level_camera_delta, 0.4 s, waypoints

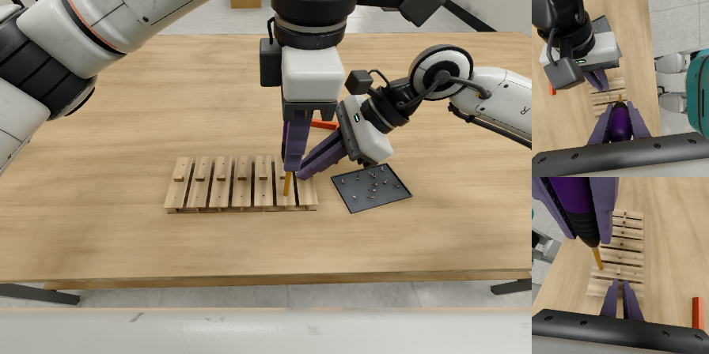R 80 366 276, -56 83 0, 0 0 100, 11. L 40 253 224, 0 100 0, 0 0 -100, 31. Base. Camera 411, 0 82 58, 100 0 0

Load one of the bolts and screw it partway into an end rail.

R500501500500500500501 L500500500500500500469 B500500500
